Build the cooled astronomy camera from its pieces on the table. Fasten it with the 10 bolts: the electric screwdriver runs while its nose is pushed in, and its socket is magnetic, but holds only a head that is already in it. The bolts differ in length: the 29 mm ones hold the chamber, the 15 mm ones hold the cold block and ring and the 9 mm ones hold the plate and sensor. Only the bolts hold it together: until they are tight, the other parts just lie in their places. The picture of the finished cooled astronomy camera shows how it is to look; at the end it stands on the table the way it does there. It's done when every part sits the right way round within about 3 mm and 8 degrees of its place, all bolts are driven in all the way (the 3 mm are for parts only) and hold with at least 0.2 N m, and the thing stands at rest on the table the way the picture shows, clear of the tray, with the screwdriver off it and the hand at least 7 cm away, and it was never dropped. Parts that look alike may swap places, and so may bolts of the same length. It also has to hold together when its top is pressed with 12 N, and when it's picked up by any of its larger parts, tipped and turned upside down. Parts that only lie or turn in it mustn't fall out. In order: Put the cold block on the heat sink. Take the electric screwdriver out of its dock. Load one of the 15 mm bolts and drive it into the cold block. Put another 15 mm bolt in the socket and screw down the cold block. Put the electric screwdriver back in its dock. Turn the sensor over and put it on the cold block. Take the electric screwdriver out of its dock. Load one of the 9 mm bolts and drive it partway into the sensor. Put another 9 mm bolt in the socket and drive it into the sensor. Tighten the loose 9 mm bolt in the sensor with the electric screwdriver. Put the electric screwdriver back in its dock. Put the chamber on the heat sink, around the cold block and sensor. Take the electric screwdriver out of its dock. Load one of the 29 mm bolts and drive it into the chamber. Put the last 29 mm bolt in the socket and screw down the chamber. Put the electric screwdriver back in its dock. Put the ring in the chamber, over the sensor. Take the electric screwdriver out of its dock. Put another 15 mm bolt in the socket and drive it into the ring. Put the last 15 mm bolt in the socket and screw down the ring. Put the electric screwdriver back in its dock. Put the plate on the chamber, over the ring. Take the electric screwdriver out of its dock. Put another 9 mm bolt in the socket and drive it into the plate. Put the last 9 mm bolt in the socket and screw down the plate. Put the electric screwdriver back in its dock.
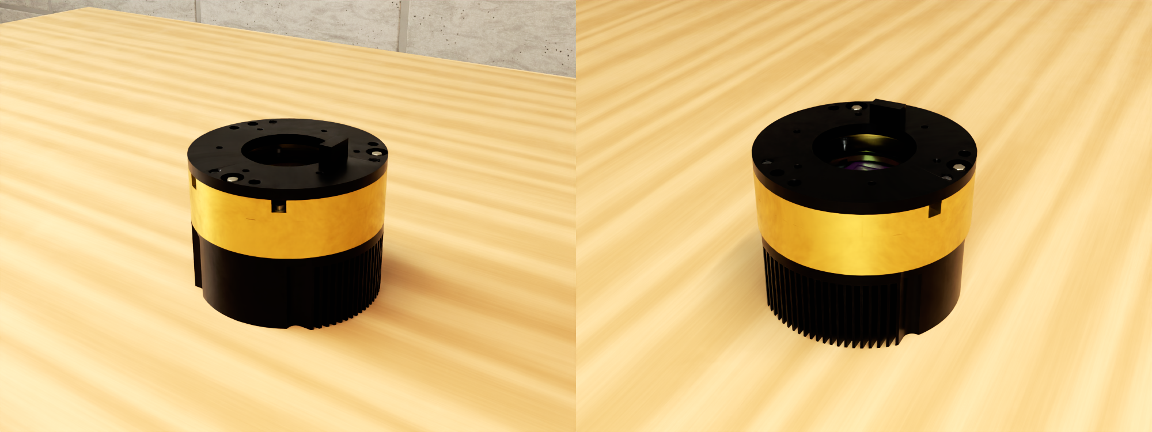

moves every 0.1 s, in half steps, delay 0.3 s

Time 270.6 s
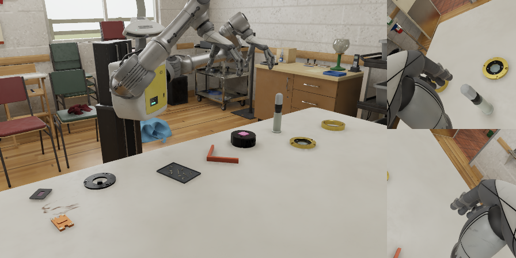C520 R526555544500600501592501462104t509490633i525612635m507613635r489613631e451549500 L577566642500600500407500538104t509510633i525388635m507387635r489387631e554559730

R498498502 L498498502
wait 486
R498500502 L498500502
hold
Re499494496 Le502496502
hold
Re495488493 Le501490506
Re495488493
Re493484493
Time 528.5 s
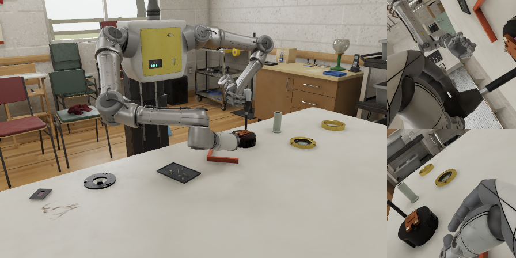C520 R531626551502543590599510493000t518540623i519562624m507547580r489544571e422585532 L558601604570512429571497570027t515473634i525429635m507429635r489430631e593550709

L500506502t501470490
Lt501470490
Lt501470490
Lt501470490
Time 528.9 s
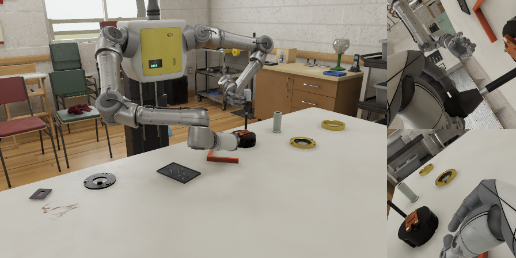C520 R531626551502543590599510493000t518540623i519562624m507547580r489544571e422585532 L558602604570511429571497570027t515473634i525429635m507429635r489430631e593550709

L498504500t501470490
Lt501470490
L498504502t501470490
Lt501470490i499514496
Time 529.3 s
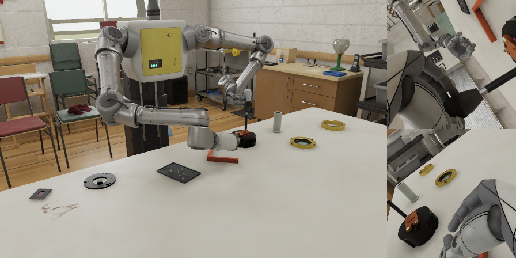C520 R531626551502543590599510493000t518540623i519562624m507547580r489544571e422585532 L558602604570511429571497570027t515473634i525429635m507429635r489430631e593550709

Lt501470490
Lt501470490e480528535
Lt501470490
Lt501470490
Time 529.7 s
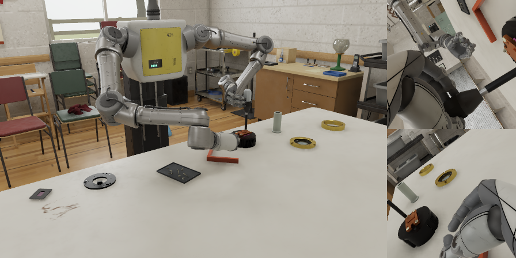C520 R531626551502543590599510493000t518540623i519562624m507547580r489544571e422585532 L558602604570511429571497570027t515473634i525429635m507429635r489430631e593550709

Lt501470490
L498506500t501471491i498515495
Lt501472491i498517494r500508497
Lt501470490i498515495r500506498
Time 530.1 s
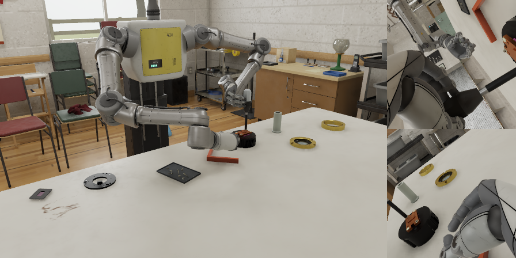C520 R531626551502543590599510493000t518540623i519562624m507547580r489544571e422585532 L558602604570511430571497570027t515472633i525428636m507428635r489429632e591553713

Lt501469490
L500506502t501469490m499508498r500504499
Lt501469490
Lt501469490
Lt501469490m500508497r500505498
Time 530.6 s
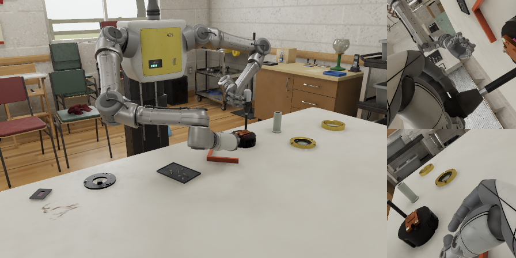C520 R531626551502543590599510493000t518540623i519562624m507547580r489544571e422585532 L558602604570511429571497570027t515473634i524429635m507430634r489430631e591554713

Lt501469490
Lt501469490e482526528
Lt501469490
L497502504t501469490r500504499
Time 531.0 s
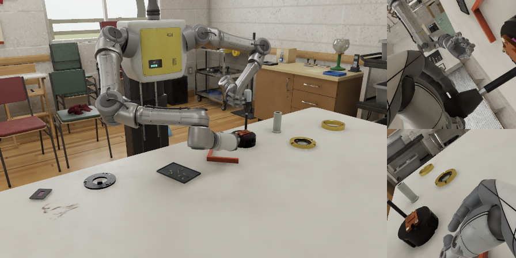C520 R531626551502543590599510493000t518540623i519562624m507547580r489544571e422585532 L558602604570511429571497570027t515473634i524429635m506430635r489430631e591554713

Lt501469490
L498500500t501469490
L498494500t501469490
L498488502t501469490
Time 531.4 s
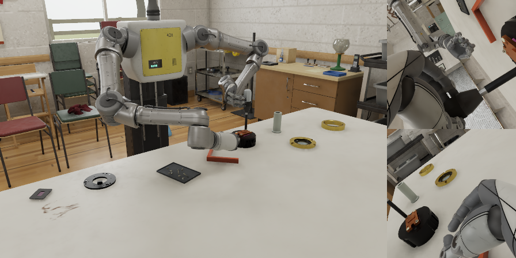C520 R531626551502543590599510493000t518540623i519562624m507547580r489544571e422585532 L558602604570511429571497570027t515473634i524429635m506430635r489430631e589556717

L496484501t501469490
L496476501t501470490
L496472501t500470490
L496476501t500470490
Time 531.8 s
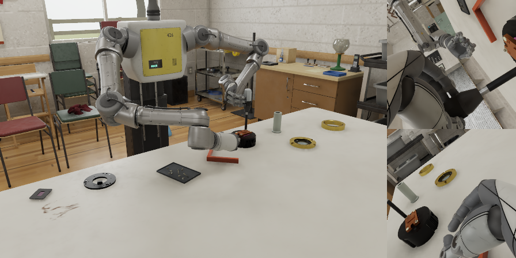C520 R531627551502543590599510493000t518540623i519562624m507547580r489544571e422585532 L558601604570512430571497570027t515473634i524429635m506429635r489430631e589555718

L498482500t500470490
L498488500t500470490
Lt500470490
Lt500470490
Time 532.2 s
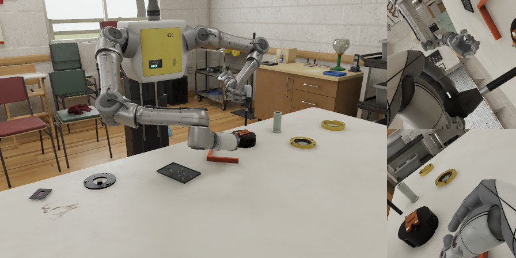C520 R531626551502543590599510493000t518540623i519562624m507547580r489544571e422585532 L558596604570512429571497570027t515473634i524429635m506429635r489430631e589552718

Lt500470490
Lt500470490
Lt500470490
Lt500470490
Lt500470490
Lt500470490
Lt500470490
Lt500470490
Lt500470490
Lt500470490
Lt500470490
Lt500470490
Lt500470490
Lt500470490
Lt500470490
Lt499470490
Lt499470490
Lt499470490
Lt499470490
Lt499470489
Lt499470489
Lt499470490
Lt499470490
Lt499470490
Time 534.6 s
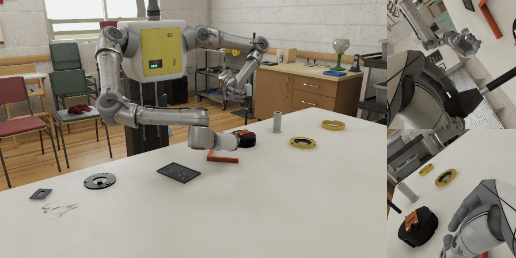C520 R531627551502543590599510493000t518540623i519562624m507547580r489544571e422585532 L558596604570512429571497570027t515473634i524429635m506429635r489430631e589552718

Lt499470490
Lt499470490i499515496
Lt499470490
Lt499470489
Lt499470490i499515495
Lt499470490
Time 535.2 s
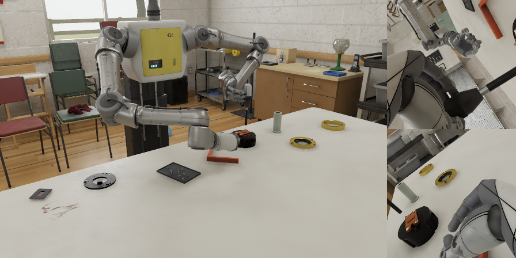C520 R531627551502543590599510493000t518540623i519562624m507547580r489544571e422585532 L558596604570512429571497570027t515473634i525429635m506429635r489430631e589552718

Lt499470490
Lt499470490
Lt499470489
Lt499470489
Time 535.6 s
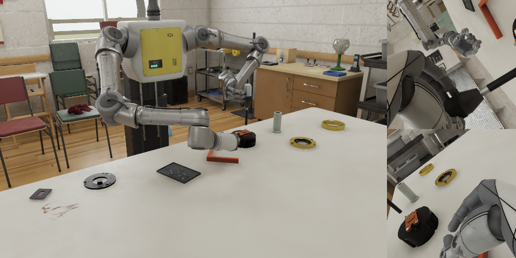C520 R531627551502543590599510493000t518540623i519562624m507547580r489544571e422585532 L558596604570512429571497570027t515473634i525429635m506429635r489430631e589552718

Lt499470490
Lt499470490
Lt499470490
Lt499470490
Lt499470490
Lt499470490
Lt499470490
Lt499470490
Lt499470490
Lt499470490
Lt499470490
Lt499470490
Lt499470490
Lt499470490
Lt499470490
Lt499470490
Lt499470490
Lt499470490
Lt499470490
Lt499470490
Lt499470490
Lt498470490
Lt498470490
Lt498470490
Lt498470490r501505499
Lt498470490
Lt498470489
Lt498470489
Lt498470490
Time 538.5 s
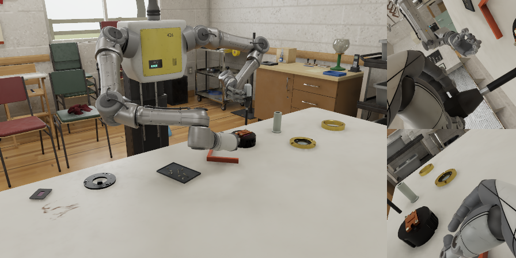C520 R531627551502543590599510493000t518540623i519562624m507547580r489544571e422585532 L558596604570512429571497570027t515473634i525429635m506429635r489430631e589552718

Lt499470490
Lt499470490
Lt499470490
Lt499470490
Lt499470490
Lt499470490
Lt499470490
Lt499470490
Lt499470490
Lt499470490
Lt499470490
Lt499470490
Lt499470490
Lt499470490
Lt499470490r499506498
Lt499470490
Lt499470490i498515495
Lt499470490
Lt499470489
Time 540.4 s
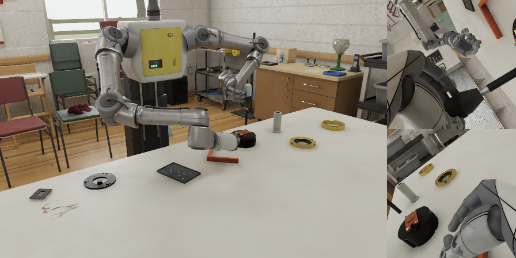C520 R531627551502543590599510493000t518540623i519562624m507547580r489544571e422585532 L558596604570512429571497570027t515473634i525429635m506429635r489430631e589552718

Lt499470489
Lt499470490
Lt499470490
Lt499470490
Lt499470490
Lt499470490
Lt499470490
Lt499470490
Lt499470490
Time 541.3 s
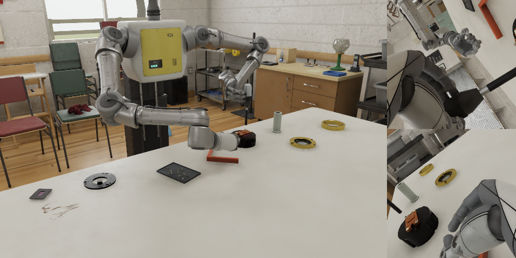C520 R531627551502543590599510493000t518540623i519562624m507547580r489544571e422585532 L558596604570512429571497570027t515473634i525429635m506429635r489430631e589552718

Lt499470490
Lt499470490
Lt499470490
Lt499470490
Lt499470490
Lt499470490
Lt499470490
Lt499470490
Lt499470490
Lt499470490
Lt499470490
Lt499470490
Lt499470490
Lt499470490
Lt499470490
Lt499470490
Lt498470490
Lt498470490
Lt498470490
Lt498470490m500508498r501505498
Lt498470490
Lt498470490
Lt498470490m500508497r500505499
Lt498470490
Lt498470490
Lt498470490
Lt499470490
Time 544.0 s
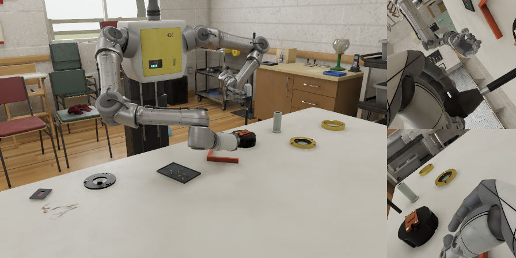C520 R531627551502543590599510493000t518540623i519562624m507547580r489544571e422585532 L558596604570512429571497570027t515473634i525429635m507429635r490429631e589552718

Lt499470490r500506498
Lt499470490
Lt499470490
Lt499470490
Lt499470490
Lt499470490
Lt499470490
Lt499470490
Lt499470490
Lt499470490
Lt499470490
Lt499470490
Lt499470490
Lt499470490
Lt499470490
Lt499470490
Lt499470490
Lt499470490
Lt499470490
Lt499470490
Lt499470490
Lt499470490
Lt499470490
Lt499470490
Lt499470490
R490498498t500499500 L502496502t500470490
R479498495498500500500 L511492508500498498500t500470490
R459500488494500499500 L524488518t500470490
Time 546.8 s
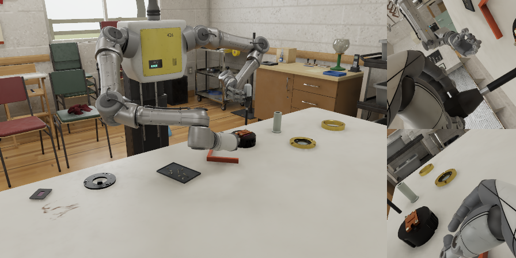C520 R531627551502543590599510493000t518540623i519562624m507547580r489544571e422585532 L558596604570512429571497570027t515473634i525429635m507429635r490430631e589552718

R439500478492500499500e448488486 L536484528500496500500t500470490
R421500472488500498500i500501500 L551480538500494498500t500470490
R408500466486500498500 L566478545500492498500t500470490
R401500462486500500500t500499500 L573478550500490498500t500470490
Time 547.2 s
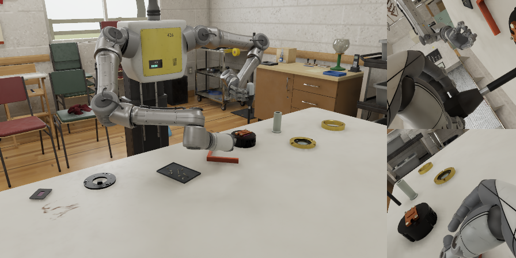C520 R525627549502545589599510492000t518539623i519562624m507547580r489544571e418585531 L562594607571512430570497571027t515473634i525429635m507429635r490430631e589548720

R401502460486500500500 L575478550500490498500t500470490r499505498
R401504462486498498500e423478498 L576478548500490498500t500470490
R401504462486498498500 L578476546500490498500t500470490
R399502462486500500500t500499500i500501500 L576476546500490498500t500470490
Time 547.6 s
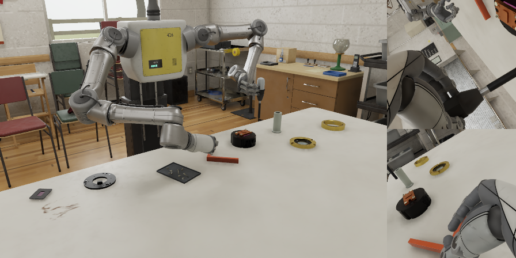C520 R506628541503555584599508491000t518539623i519563624m507547580r489544571e400581528 L576590616575512435566496575027t515473634i525429635m507429635r490430631e587530726

R400502464488500500500 L568480545500490498500t500470490r500504499
R400502464486498500500 L556486541498492498500t500470490
R400506464486498498500e434472510 L542494531498494498500t500470490
R400506464486498498500 L529500521500494498500t500470490
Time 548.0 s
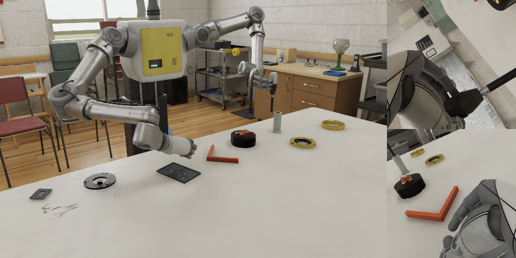C520 R485629532504563577599506490001t518538623i519563624m507547580r489544571e382576529 L593586626579511439561495579027t515473634i525429635m507429635r489430631e583512729

R401504462486500500500 L512504512t500470490
R401502462486500500500t500499500i500501500 L503504507t500470490
R400502464488498500500 Lt500470490
R400504464488498500500 Lt500470490
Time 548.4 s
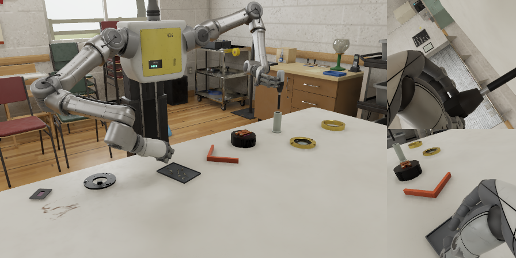C520 R464631524505571570599504490002t517537623i519564624m507547580r489544571e366570532 L602586632581510442558495581027t515473634i525429635m507429635r489429631e580506730

R401508462486500500500i499501500e456470520 Lt500470490
R401508462486500498500t500499500 Lt500470490
R398506464486498498500 Lt500470490
R398504464486498500500 Lt500470490
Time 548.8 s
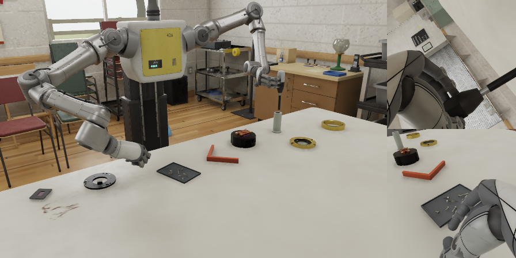C520 R443632516505578562599502489003t517537623i519565624m507547580r489544571e354564537 L602586633581510443558495581027t515473634i525429635m507429635r489429631e581507730

R400502464484500500500 Lt500470490
R400504466486500500500i500501500e471472518 Lt500470490
R400504466486500500500 Lt500470490
R400504464486500500500 Lt500470490
